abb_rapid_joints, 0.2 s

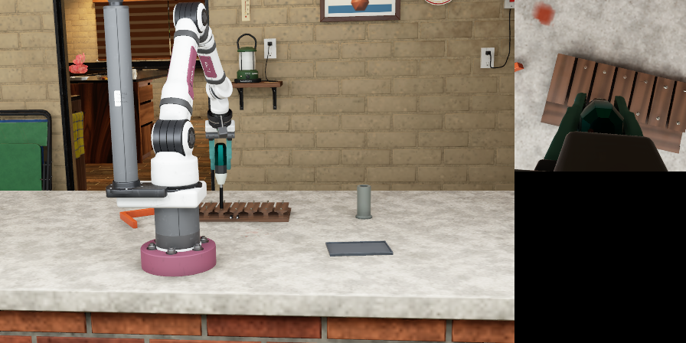R joints 7 23 112 9 28 -37, 452 -29 151, 36 7 -93, 15 -99 -2, 33. Camera -1460 -347 487, 98 11 -18, 11 -99 -2
MoveAbsJ [7.3,23.3,111.9,9.3,28.3,-36.8], vmax, fine, tool0;
g_MoveTo 33.4;

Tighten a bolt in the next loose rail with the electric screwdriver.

MoveAbsJ [7.5,23.9,111.9,10.1,27.6,-37.4], vmax, fine, tool0;
g_MoveTo 0.0;
